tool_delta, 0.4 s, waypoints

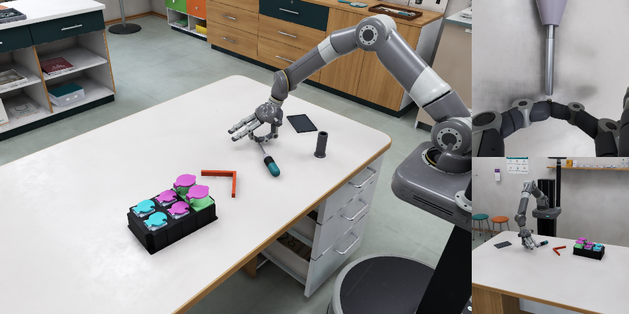R 97 893 1402, -36 93 -11, -90 -37 -23, 0, tips 0 -11 157, 30 114 166, 0 7 159, -30 113 167. Base. Camera 915, 1 57 82, 100 -1 0

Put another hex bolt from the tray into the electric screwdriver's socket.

R503500500497500499501t500501499i500503498m500500500r500500499
